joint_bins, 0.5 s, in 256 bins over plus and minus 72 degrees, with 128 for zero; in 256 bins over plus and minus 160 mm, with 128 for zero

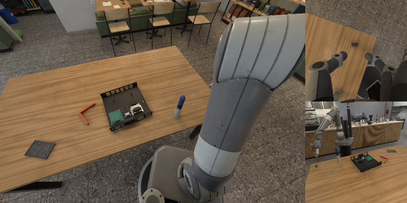R joints -27 20 -44 120 -4 31 109, 564 -165 175, 26 -27 -93, -69 -72 2, 48, tips 0 -37 176, 30 125 157, 0 35 179, -30 125 156. Torso joints 695. Base. Head 12 56. Camera 9 171 792, 55 12 -83, 21 -98 0

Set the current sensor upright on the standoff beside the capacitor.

110 160 121 148 152 63 164 81 128 128 128 128 128 128 128 128 128 128 128 128 128 128 128 128 128 128
